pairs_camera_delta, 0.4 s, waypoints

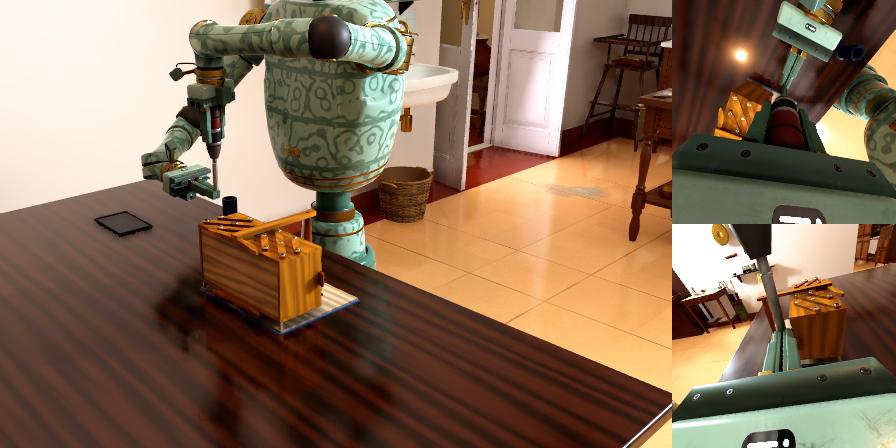R -286 -71 1801, 75 35 -56, -65 26 -71, 2. L -277 -201 1745, -1 93 36, 51 -30 80, 35. Base. Camera 757, 1 -93 -36

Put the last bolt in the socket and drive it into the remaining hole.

R: position x=+0 y=+3 z=+1 rotation rx=-0.2 ry=+0.1 rz=-0.2 grip=-1 | L: position x=+0 y=+2 z=+1 rotation rx=+0.2 ry=+0.0 rz=+0.0 grip=-10
